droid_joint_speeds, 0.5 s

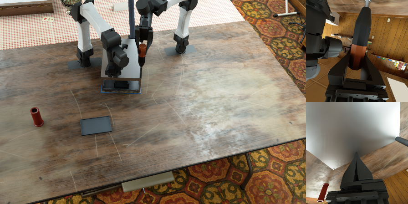R joints 23 1 101 71 87 52, 303 -152 893, 9 9 -99, 48 87 13, 0. L joints 63 2 86 28 128 16, 350 -53 1068, 87 -34 -34, 37 93 1, 34. Camera 1401 -410 2071, -58 25 -78, 29 95 9

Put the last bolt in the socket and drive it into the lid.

[0.00, 0.00, 0.00, 0.00, 0.00, 0.00, 1.00, 0.00, 0.00, 0.00, 0.00, 0.00, 0.00, 0.69]
